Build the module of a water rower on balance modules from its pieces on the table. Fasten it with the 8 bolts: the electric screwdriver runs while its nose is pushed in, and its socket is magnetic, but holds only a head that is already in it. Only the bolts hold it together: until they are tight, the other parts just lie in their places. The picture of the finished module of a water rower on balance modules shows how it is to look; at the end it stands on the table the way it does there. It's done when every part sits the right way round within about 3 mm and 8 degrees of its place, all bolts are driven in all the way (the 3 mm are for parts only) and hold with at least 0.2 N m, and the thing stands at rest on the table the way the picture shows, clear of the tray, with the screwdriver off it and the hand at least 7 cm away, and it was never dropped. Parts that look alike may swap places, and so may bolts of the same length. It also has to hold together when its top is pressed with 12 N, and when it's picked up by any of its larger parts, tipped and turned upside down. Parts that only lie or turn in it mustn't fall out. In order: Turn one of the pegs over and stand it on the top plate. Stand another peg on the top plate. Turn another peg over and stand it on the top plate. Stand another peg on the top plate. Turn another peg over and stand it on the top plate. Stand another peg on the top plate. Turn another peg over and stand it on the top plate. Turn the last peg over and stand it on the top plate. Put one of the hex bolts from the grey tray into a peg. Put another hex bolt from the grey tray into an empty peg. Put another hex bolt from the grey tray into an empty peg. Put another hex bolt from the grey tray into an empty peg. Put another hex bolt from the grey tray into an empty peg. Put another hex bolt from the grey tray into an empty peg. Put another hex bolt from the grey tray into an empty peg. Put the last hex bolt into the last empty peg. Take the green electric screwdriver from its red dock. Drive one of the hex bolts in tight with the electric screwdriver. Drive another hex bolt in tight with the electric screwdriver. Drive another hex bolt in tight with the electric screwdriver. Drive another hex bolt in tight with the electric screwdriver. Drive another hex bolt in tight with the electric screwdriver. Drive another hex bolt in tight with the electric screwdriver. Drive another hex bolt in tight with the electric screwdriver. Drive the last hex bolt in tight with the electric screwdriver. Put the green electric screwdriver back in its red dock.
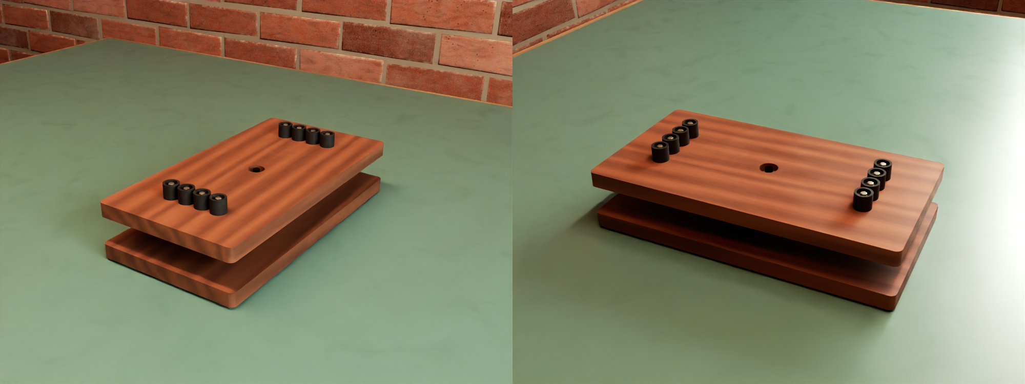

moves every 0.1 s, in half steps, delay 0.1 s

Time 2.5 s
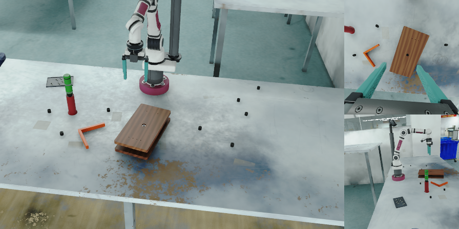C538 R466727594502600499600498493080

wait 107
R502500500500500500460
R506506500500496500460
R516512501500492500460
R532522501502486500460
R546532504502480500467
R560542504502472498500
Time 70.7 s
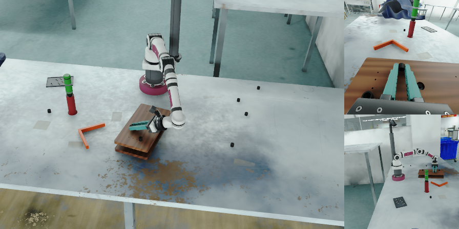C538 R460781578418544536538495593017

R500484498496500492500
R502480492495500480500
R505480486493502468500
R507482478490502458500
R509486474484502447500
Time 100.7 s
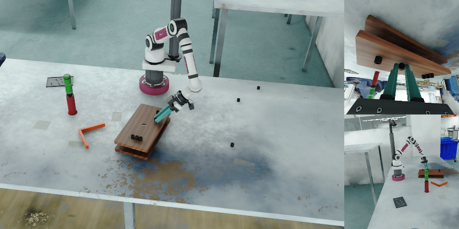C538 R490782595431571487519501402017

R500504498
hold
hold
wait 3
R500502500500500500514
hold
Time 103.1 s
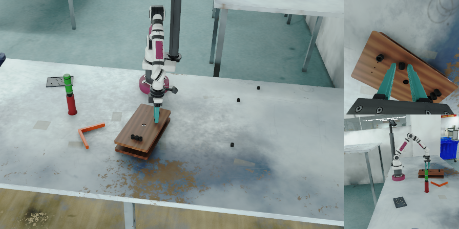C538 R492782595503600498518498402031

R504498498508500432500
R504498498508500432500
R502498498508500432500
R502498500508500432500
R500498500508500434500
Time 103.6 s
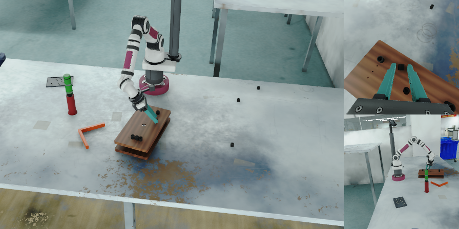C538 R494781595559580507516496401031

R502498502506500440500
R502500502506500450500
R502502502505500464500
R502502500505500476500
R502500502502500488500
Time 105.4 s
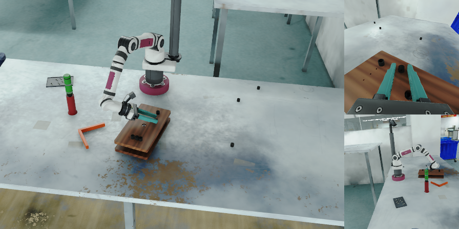C538 R495779595589544511514496401031

R498504500
R500506500
R500504498
hold
R500502500
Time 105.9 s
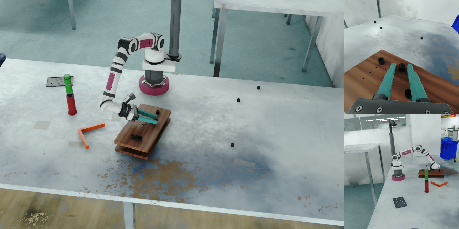C538 R494781595589544511515496401031

hold
R500500500500500500482
hold
hold
R500500500500500500493
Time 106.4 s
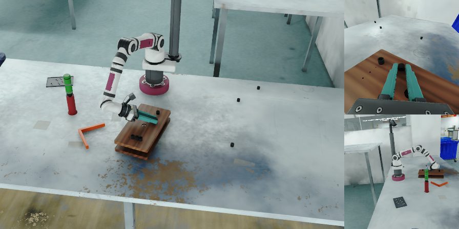C538 R494781595589544511515496401017

hold
hold
R500500500500500500504
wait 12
R498496500
R498490500
R498486502502502508500
R498482506503502516500
R494480512507504528500
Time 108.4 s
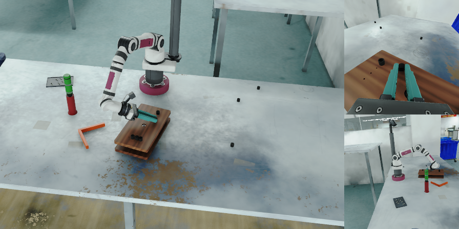C538 R494779595588546511514496401017

R491482516509506540500
R489486518512508550500
R485490521514508559500
R483494523512510562500
R483496525510510564500
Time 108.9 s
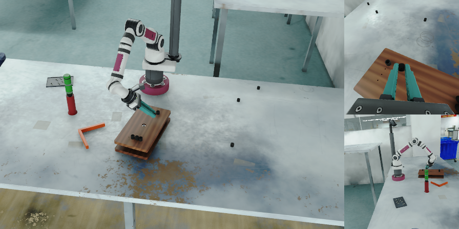C538 R491776599566574511506509401017

R483498527510512564500
R481500527510512564500
R481502529508512564500
R481502531506514564500
R483500533502514564500
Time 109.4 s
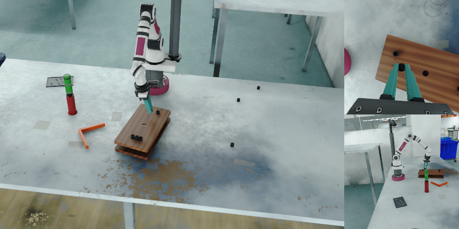C538 R486776606516598512488514402017

R483498533500514564500
R483498527500512556500
R487500524498510548500
R491500520499508534500
R495500514499506522500
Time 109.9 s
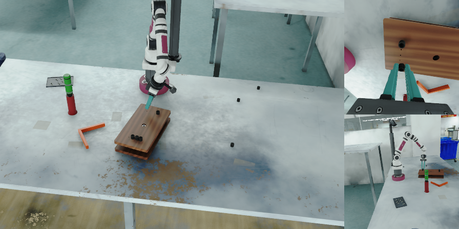C538 R482776613471595512473504404017

R498500506502504510500
hold
R500500500500500500500
hold
hold
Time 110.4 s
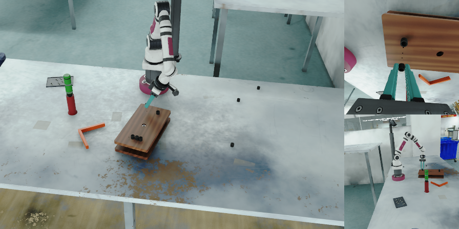C538 R481776615459590513470500405017

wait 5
R500504500
R500508500
R500514500
R500520500500500502500
R498524500
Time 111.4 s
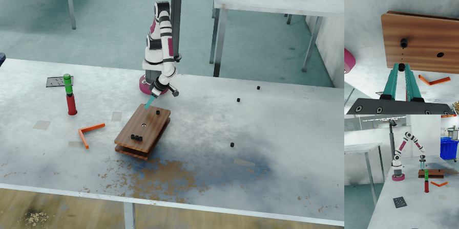C538 R481778615459590513470500405017

R500524500
R500518500
R500512500
R500508500
R500504500
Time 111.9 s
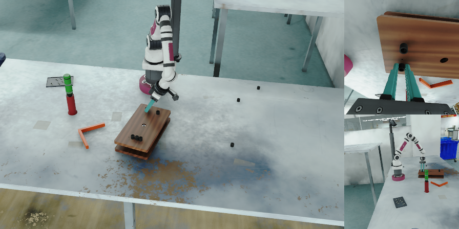C538 R480783615458590513470500405017

hold
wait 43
R500502500498500500515
R500502500498500500510
R500500500500500500500
hold
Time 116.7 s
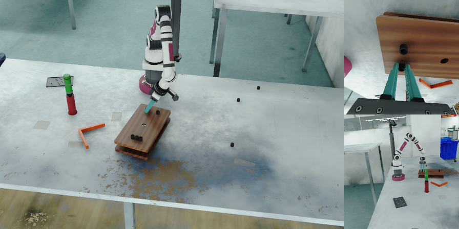C538 R480784615458590512470499405017

hold
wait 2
R500496500
R500492500
R500484500
R504476500
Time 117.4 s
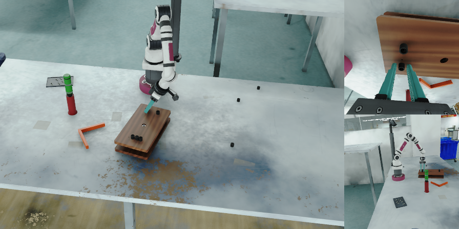C538 R480783615458590513470499405027

R516470507500500498500
R532468513500498498500
R551476522500498496500
R571486531500496494504
R587496533500496492500
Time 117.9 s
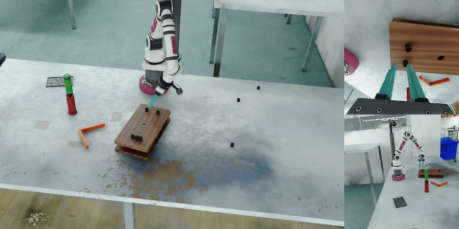C538 R487776617459591512471499404027

R597504536500496492500
R597510538500496490500
R595514539500494490500
R595516541500494488500
R597516542500496488500
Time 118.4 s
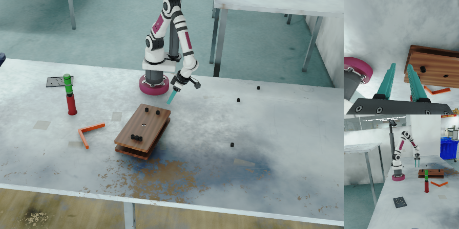C538 R510777626464593509476500403031

R597516540500496488500
R597518538500494488500
R601518538498494488500
R605516538498496488500
R603516538499496486500
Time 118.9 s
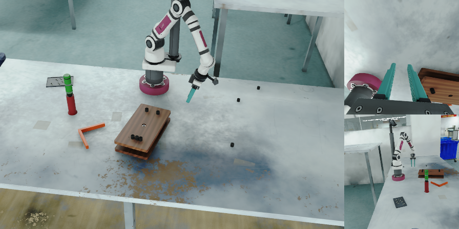C538 R533781635470595506481500402031

R601516536501494486500
R601514538499494486500
R603512540499494486500
R599512540499494486500
R593514539499496486500
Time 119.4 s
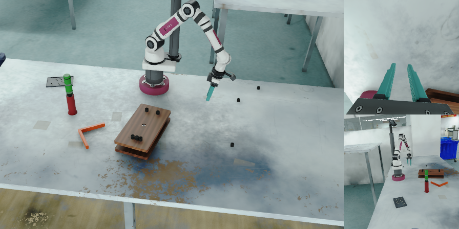C538 R559784645479598503486500401031

R591514541499494486500
R593514541499494486500
R597514540499494484500
R601516538499496484500
R595516537499496486500
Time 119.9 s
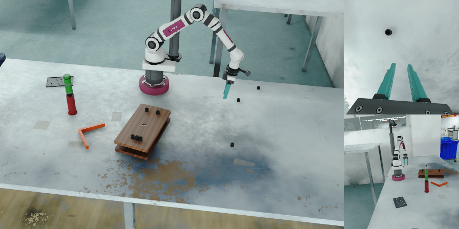C538 R586788656490599500492499400031

R581514535498496488500
R559510526498496490500
R539508517498498492500
R522506509
hold
